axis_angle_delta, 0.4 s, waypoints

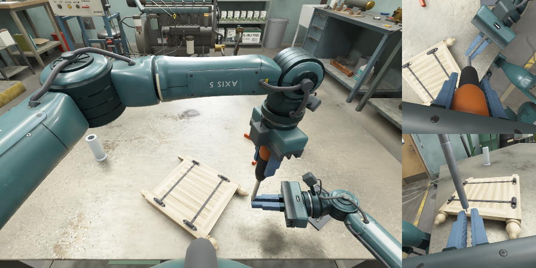R 383 -155 98, 17 96 -23, 98 -18 0, 8. L 383 -142 266, 0 -1 -100, -97 -26 0, 37. Base. Head 0 41. Camera 114 0 587, 75 0 -66, 0 -100 0

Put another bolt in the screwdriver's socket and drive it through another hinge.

right position: 0.0 0.0 0.0; rotation: 0.94 -0.19 -0.29 0.1; gripper: 0.9
left position: 0.0 0.1 0.8; rotation: 0.24 -0.72 -0.65 0.2; gripper: 2.7
